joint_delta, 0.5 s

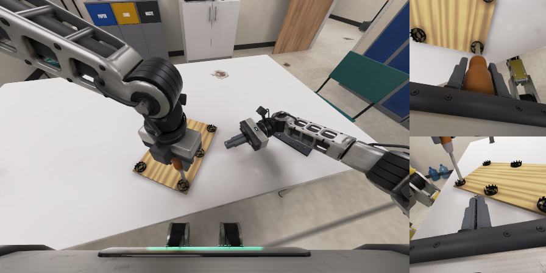R joints 46 42 -69 76 -37 75 -104, 394 -86 61, -33 92 -21, 94 34 0, 2. L joints 120 24 -115 132 -76 64 75, 276 66 153, 0 0 -100, -39 -92 0, 37. Torso joints 359. Base. Head 0 52. Camera 115 0 465, 62 0 -79, 0 -100 0

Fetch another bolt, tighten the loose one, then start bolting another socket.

R500500500500500500500498 L497498497500495498502490 E500499
